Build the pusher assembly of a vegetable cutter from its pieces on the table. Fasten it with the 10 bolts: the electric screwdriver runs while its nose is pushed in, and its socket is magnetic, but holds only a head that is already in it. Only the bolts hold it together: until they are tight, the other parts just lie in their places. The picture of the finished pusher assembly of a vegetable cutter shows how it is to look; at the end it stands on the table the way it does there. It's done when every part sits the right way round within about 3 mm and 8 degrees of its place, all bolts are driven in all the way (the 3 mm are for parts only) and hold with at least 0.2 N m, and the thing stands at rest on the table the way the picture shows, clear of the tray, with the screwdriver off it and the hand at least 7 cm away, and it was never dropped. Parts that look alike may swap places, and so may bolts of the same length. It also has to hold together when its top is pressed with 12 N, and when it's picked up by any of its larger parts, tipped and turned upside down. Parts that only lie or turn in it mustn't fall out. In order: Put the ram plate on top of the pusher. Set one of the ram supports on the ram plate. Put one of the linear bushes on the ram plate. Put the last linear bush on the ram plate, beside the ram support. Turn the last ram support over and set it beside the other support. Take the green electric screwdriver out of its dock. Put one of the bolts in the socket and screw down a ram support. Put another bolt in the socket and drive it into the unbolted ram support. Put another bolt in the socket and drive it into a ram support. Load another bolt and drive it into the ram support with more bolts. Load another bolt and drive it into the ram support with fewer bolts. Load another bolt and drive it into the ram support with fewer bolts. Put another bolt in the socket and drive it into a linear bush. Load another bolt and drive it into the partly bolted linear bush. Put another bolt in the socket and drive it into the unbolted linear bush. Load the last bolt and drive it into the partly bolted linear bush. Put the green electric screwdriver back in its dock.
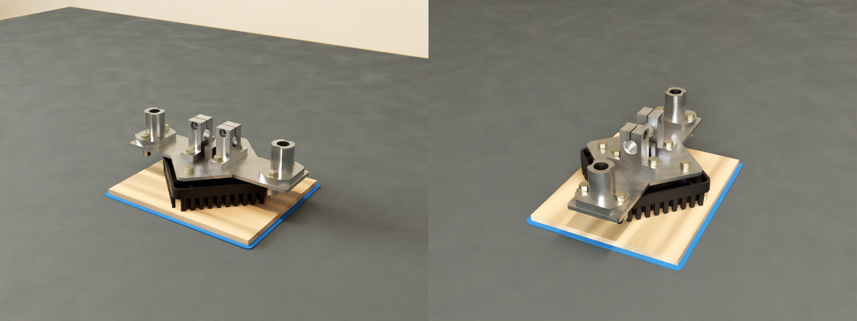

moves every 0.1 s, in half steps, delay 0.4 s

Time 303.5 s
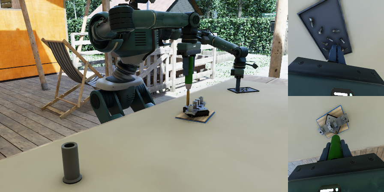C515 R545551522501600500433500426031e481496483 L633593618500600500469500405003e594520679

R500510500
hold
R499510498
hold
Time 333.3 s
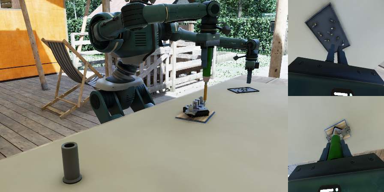C515 R562542513500600500433500425031e491493489 L651584624500600501546500589011e596525675

R499506498 L496510505
R500506500 L496508505
R500508500 L496508502
R500508500 L498510501
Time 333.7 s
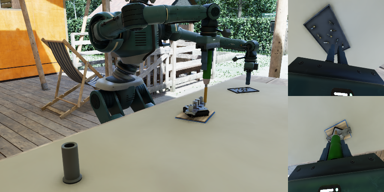C515 R562544513500600500433500425031e491493488 L650585625500600501547500589011e596524676

R500506500 L498512501
R502504499 L498512501
L500510500
R504500503 L500510500
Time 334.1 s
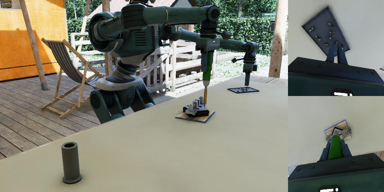C515 R562546513500600500433500425031e491494488 L649587626500600501546500589011e595524677

R502498504 L498510501
R498498505499500498500 L498512501
R496498505 L499512498
R496500500 L499510498
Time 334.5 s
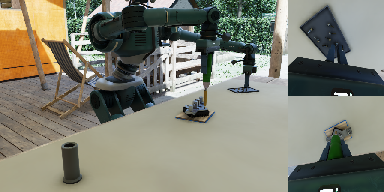C515 R562547513500600500433500425031e491495488 L649590626500600501546500589011e595525676

R495500496 L500508500
R499500494 L500506500
R502498495
R505498497
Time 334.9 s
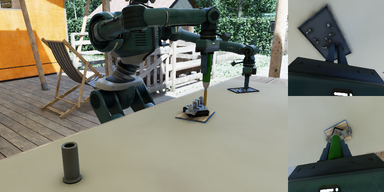C515 R562547513500600499433499425031e491495488 L649592626500600501546500589011e595526676

R506498499
R505500502
R504500503 L500504500500500500489
R499500503
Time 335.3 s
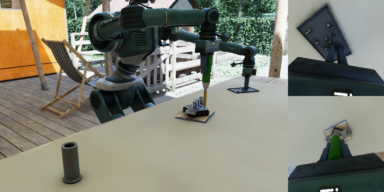C515 R562548512500600500433500425031e490495488 L649593626500600501546500589011e595526676

hold
R500502500
hold
hold
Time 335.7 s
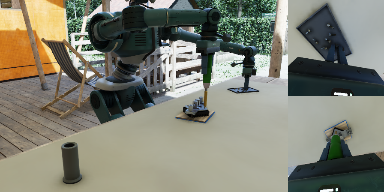C515 R562548513499600500433500425031e492495488 L649593626500600501546500589011e595526676

R503500501
hold
R501498502499500498500
hold
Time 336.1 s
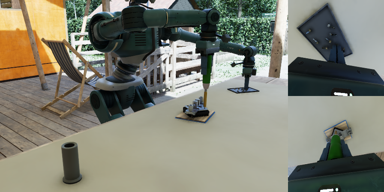C515 R562548513500600500433500425031e491495488 L649593625500600500547500588002e595526676

hold
R502498499
R502504499
R502510499
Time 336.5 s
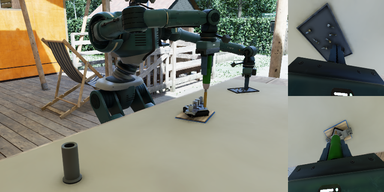C515 R562549513500600499433499425031e491496488 L649593625500600500547500589003e595526676

R503512501
R503514501
hold
R502510499
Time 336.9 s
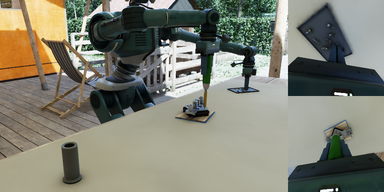C515 R562549513500600500433500425031e491496488 L649593625500600500547500589003e595526676

hold
R502510499
hold
hold
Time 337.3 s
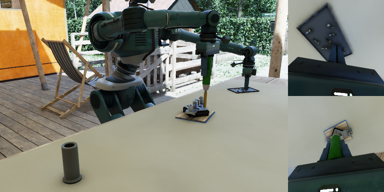C515 R562550513500600499433499425031e492496488 L649593625500600500546500589003e595526676

Re499514498
hold
R502512499
hold
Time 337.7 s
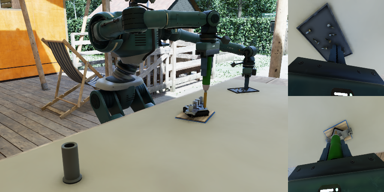C515 R562550513500600500433499425031e491496488 L649593625500600500546500589003e595526676

hold
R502510499
R502512499
hold
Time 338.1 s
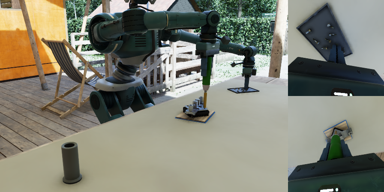C515 R562550513499600500433499425031e491498488 L649593625500600500547500589003e595527676

R502512499
hold
R502512499
hold
